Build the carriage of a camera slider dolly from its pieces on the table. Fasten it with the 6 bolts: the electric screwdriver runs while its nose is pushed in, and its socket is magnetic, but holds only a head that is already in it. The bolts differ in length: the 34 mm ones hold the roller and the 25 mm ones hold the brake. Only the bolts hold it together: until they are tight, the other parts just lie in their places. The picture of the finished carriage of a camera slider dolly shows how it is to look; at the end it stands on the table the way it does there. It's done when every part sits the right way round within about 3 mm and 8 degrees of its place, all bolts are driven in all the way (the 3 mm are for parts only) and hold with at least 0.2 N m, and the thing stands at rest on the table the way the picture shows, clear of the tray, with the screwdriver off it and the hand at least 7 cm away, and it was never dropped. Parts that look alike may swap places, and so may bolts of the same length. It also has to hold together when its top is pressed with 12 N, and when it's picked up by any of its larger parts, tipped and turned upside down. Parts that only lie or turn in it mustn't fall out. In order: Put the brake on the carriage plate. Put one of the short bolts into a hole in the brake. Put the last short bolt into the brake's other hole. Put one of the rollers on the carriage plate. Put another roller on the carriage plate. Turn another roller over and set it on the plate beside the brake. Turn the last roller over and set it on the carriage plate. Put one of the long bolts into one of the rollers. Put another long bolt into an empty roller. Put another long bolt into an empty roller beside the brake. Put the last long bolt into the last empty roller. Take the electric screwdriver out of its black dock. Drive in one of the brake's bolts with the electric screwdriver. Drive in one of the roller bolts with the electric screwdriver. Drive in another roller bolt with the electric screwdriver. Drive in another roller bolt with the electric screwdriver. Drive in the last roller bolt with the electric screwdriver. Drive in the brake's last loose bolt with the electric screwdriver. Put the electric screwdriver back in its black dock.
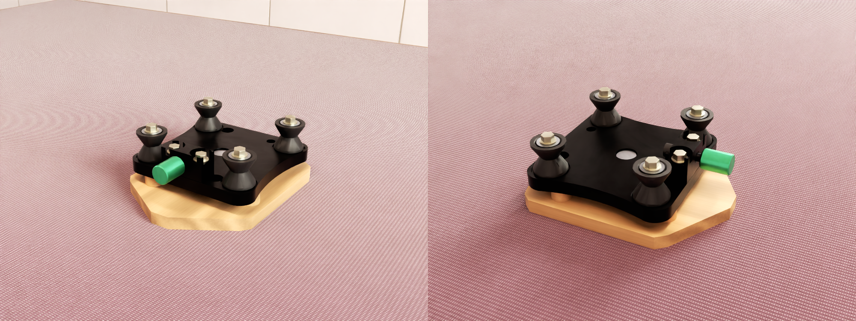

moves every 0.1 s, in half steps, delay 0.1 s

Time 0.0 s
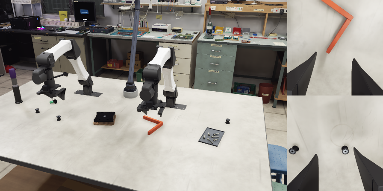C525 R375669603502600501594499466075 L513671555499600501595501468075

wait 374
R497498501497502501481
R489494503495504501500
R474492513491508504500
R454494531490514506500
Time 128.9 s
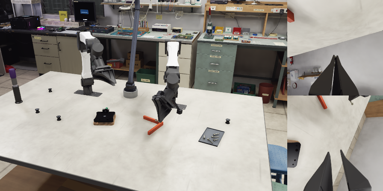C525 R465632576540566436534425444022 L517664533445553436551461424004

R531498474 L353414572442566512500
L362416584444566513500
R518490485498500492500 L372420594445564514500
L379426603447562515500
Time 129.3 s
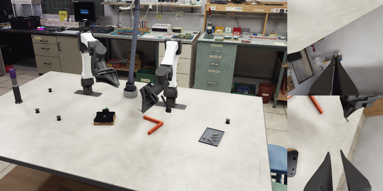C525 R469633573541565436528424442022 L496655543425537445530445422004

L390434607451558515500
L407444603459550515500
R515492490 L428456590465540512500
L451466567473530510500
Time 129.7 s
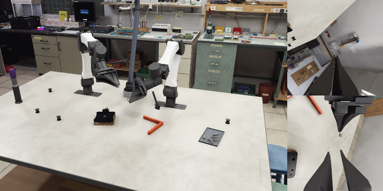C525 R469633573542564436528424442022 L480647557410523462514432428004

L469474544
L482482527485514505500
hold
L495492513
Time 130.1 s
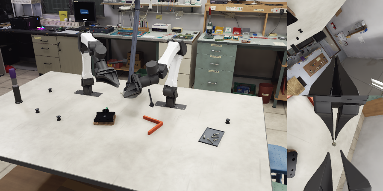C525 R469633573542564436528424442022 L474644564406517470508427432004

hold
hold
hold
hold
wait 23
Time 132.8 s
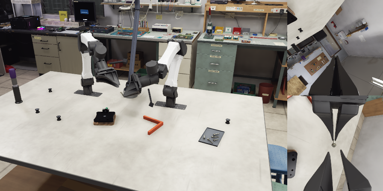C525 R469633573542564436528424442022 L474644565406516471508426433004

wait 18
R512496491499498495500
R511506490497496494500
R508516486498494492500
R507530481
R505544480499494495500
R504550477
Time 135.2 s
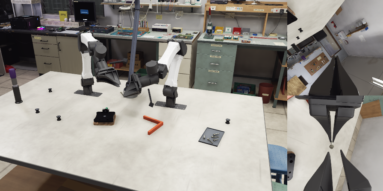C525 R470632572543562435527422443022 L474644565406516471508426433004

R505550473502496497500
R514548476504496498500
R521544484505496496500
R520540489
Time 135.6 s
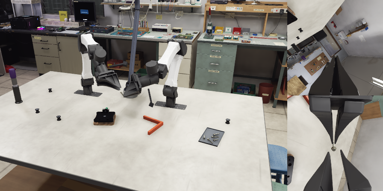C525 R470637570545561436526422444022 L474644565406516471508426433004

R517534494
hold
R509528496505498499500
R509526496
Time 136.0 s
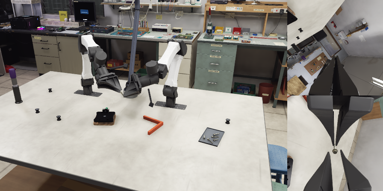C525 R472639569546561436526422444022 L474644565406516471508426433004

hold
hold
hold
R508520498
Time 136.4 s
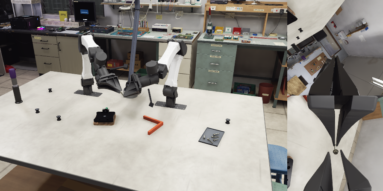C525 R472639568546562436526422443022 L474644565406516471508426433004

hold
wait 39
R508518498504498498494
hold
R508518498504498498494
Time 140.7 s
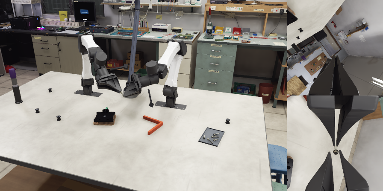C525 R472640568546562436526422443016 L473644565406516471508426433004

hold
R508518498504498498496
hold
R507520500505498499497
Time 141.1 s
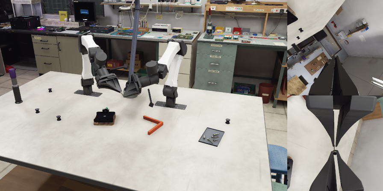C525 R472639568547561436526422443007 L473644565406516471508426433004

hold
hold
hold
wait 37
L498492508494504503514
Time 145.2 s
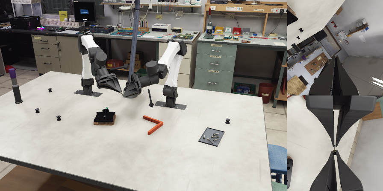C525 R472639568547561436526422443007 L474644565406516471508426433004

hold
hold
hold
R504512498503500499500 L502502513498504499500
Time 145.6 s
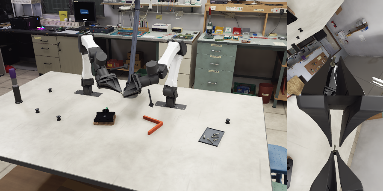C525 R472640568547561436526422443007 L473644565406516471508426433018

R499502497500500500500 L509516519505506496500
R494496503 L521524524510506494500
R487496513502500504500 L533528526516504493500
R477502524505500508500 L547524518524496495516
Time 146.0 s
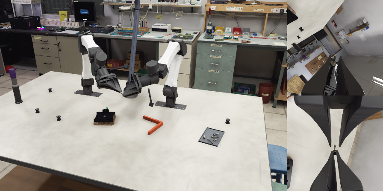C525 R472639568546561436526422443007 L474643566405516472507426433018

R460512532509502517500 L557510501532486500500
R443524541513502526500 L562508481545474503500
R428532551518504536500 L569522462558462504500
R416558560528502547500 L571528447567452505500
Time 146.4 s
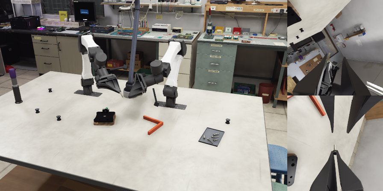C525 R469641570543566438529425441007 L482645564408520467512434426034

R409598572543500558500 L570528437571446505500
R402620584555496565500 L571536435576442505500
R396622594560494568500 L573542436579440507500
R395616596563492567500 L575542440577438511500
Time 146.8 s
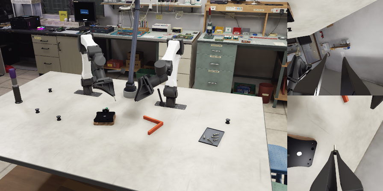C525 R460652579528582450543443430007 L491648555416529454531457415034

R399608596560490563500 L579540444576436512500
R407596594556488554500 L581538450575436514500
R421586583548490545500 L584536456574434516500
R438574566539492532500 L586534460571434517500
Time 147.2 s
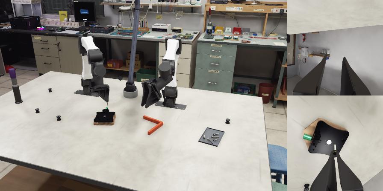C525 R449667591506596474557476421007 L502653547428541444555485418034

R454568547528494523500 L586534465570432518500
R465564535 L587534470569430520500
R473556526 L587532475567428521500
R479542516511498509500 L588532477566428522500
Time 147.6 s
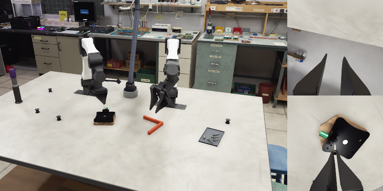C525 R444673597497599485560490421007 L513656541441552438576511436034

L588530477564426521500
R487522502 L588530477563426523500
L587530482561424522500
L589530487560424524500
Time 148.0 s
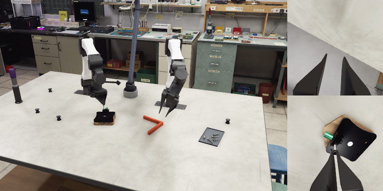C525 R443675598496599487561492421007 L525659536455563437589532468034

L590528493558422523500
L591526495557420525500
L591526495556420524500
L590528497554420523500
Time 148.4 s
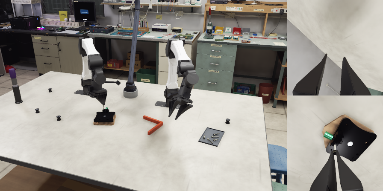C525 R443675598496599487561492421007 L538662534468573440589544506034

L591530500554418523500
L589532506552418522500
L592532510552416522500
L593530515551416521500
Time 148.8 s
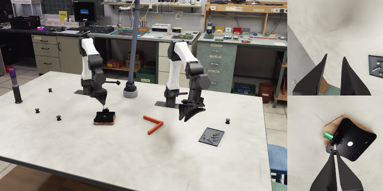C525 R443675598496599487561492421007 L550665532479583448576547545034

L598530518550416522500
L598530523548414521500
L599530526547414518500
L597530529547414518500
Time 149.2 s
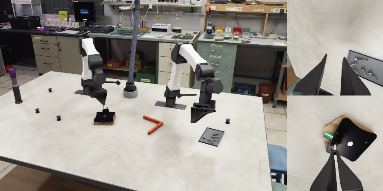C525 R443675598496599487561492421007 L562668533487589457554543573034

L595530533545414517500
L595532535545414517500
L598534542546414516500
L601536545545416515500
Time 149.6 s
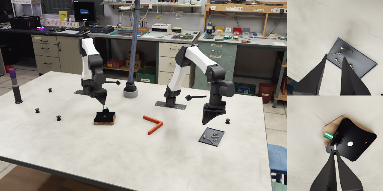C525 R443675598496599487561492421007 L577672536494596471515529594034

L603540547541418513500
L598542546536426510500
L590546544530436508500
L574552536524450507500
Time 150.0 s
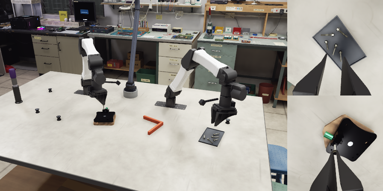C525 R443675598496599487561492421007 L592676542496599485480514597034

L551560532519464507500
L530558524518476506500
L513550517513484505500
L504542514
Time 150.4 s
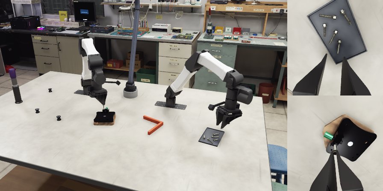C525 R443675598496599487561492421007 L599682546495600492464506593034

hold
hold
hold
hold
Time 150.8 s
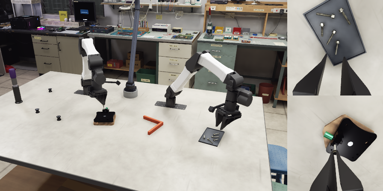C525 R443675598496599487561492421007 L599684547494600493462504593034

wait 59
R491516499
R493506496500502504500
R494498494498504503500
R495496492496504502500
hold
hold
hold
hold
hold
hold
hold
hold
hold
hold
hold
hold
hold
hold
hold
hold
hold
hold
hold
hold
hold
hold
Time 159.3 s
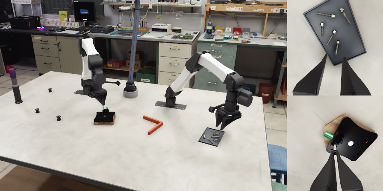C525 R442675598495599487560492421007 L599684547494600494462504593034

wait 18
R497500494499504502500
R496510495502502501500
R497520498505500503500
R497526498508500502500
R497530501510500503500
R497532501
R497528501510500503500
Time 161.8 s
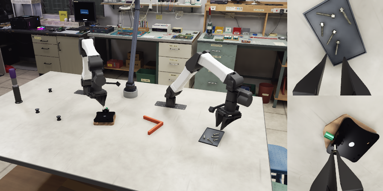C525 R442677598495599489561494421007 L599684547494600494462504593034

hold
hold
hold
hold
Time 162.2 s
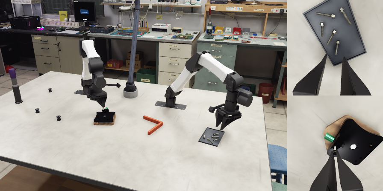C525 R442679598494599491561496421007 L599684547494600494462504593034

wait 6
R498512496503506502500
R495516492502516504500
R496520491504520505500
R495524492
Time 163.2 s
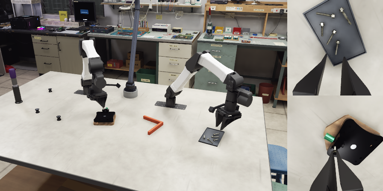C525 R442679598494599491560497420007 L599684547494600494462504593034

R494524494504516505500
hold
hold
hold
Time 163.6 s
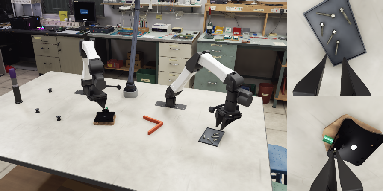C525 R442680598493599492555498417007 L599684547494600494463504593034

R495514497
hold
hold
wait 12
R496518500505502503500
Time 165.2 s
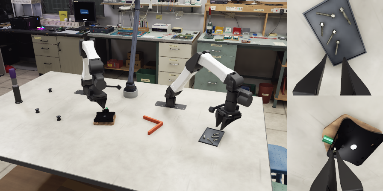C525 R442680598493599492554497416007 L599684547494600494462504592034

R496520500
R497524501508500502500
R497526501
hold
hold
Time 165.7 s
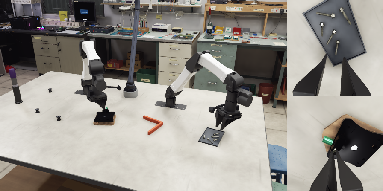C525 R442681598493600494554499416007 L599684547494600494462504592034

R496518500
hold
hold
hold
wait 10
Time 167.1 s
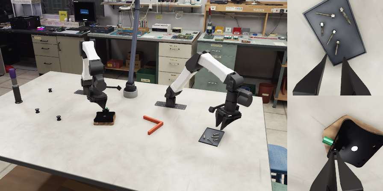C525 R443682598493600494554499416007 L599684547494600494462504592034

hold
hold
hold
hold
hold
hold
hold
hold
hold
hold
hold
hold
hold
hold
hold
hold
hold
hold
hold
hold
hold
hold
hold
hold
hold
hold
hold
hold
hold
hold
hold
hold
hold
hold
hold
L505518503
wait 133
R496518500505500503512
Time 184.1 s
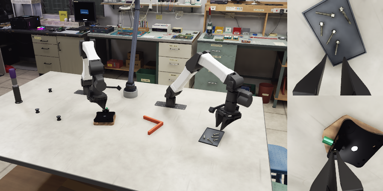C525 R443682598493600494554499416007 L599685547494600494462503592034

hold
hold
hold
R497504498499500502500 L509510496501494494500
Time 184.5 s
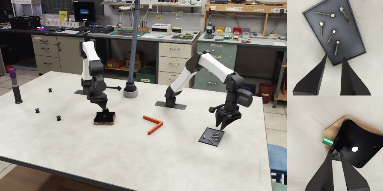C525 R443682598493600495554500416019 L599685547494600494462503592034

R499484495494500499500 L519494483496486484500
R501468494490498497500 L525486469491478472500
R501458494487494495500 L525482454486472461500
R498448499485484494500 L508474442481470454500
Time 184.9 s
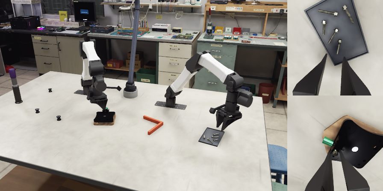C525 R443682598493600494554499416019 L600685546497600494459504591034

R490438508484470491500 L488464433476472451500
R478438517484452491521 L472462433472476453500
R461444526486436492500 L461464444472482460500
R443454529489426496500 L463472460476486470500
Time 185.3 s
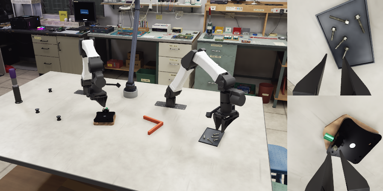C525 R442676598496599489561494421025 L597685540514598489453516587034

R427462529489416498500 L477476472480490479500
R416466529490410501500 L491480481
R410468535489406503500 L502480485
R405472539488404505500 L506482490
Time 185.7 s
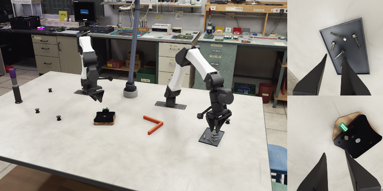C525 R433671602500599485581491442040 L590683536523596482453527584034

R404476541488402505500
R407478540487402506500
R410482535484402507500
R415486534484406507500
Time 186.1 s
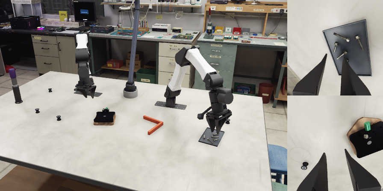C525 R420668607504598483597492477040 L591683535525595481453529583034

R418490533483412509500
R424492530484426507500
R435492524484440507500
R449492516486456504500
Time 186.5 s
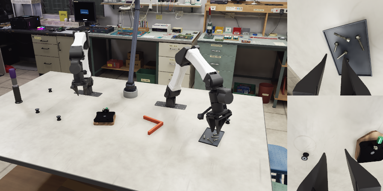C525 R409667612506598480600495509040 L591683535525595481452529583034

R464494509
R479496504
hold
R496500500496490500500
